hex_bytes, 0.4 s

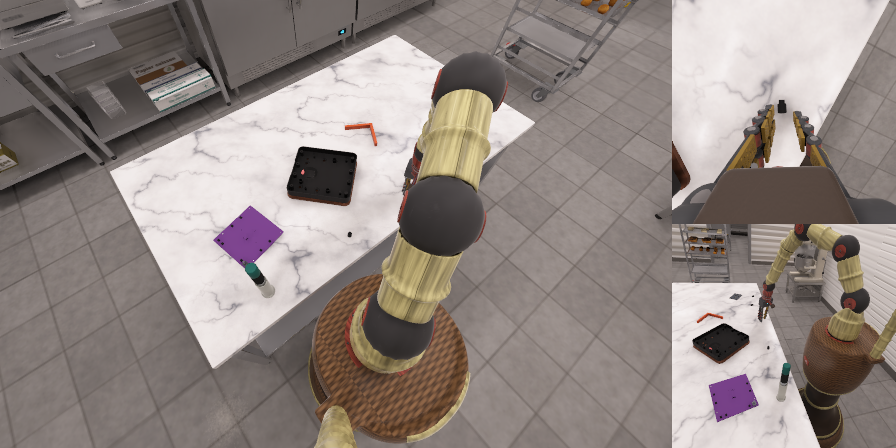R 300 935 667, 7 98 16, 91 1 -41, 30. Base. Camera 983, 0 88 48, 100 0 0

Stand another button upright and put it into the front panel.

8037DB8A57F87FE81CC51800800800
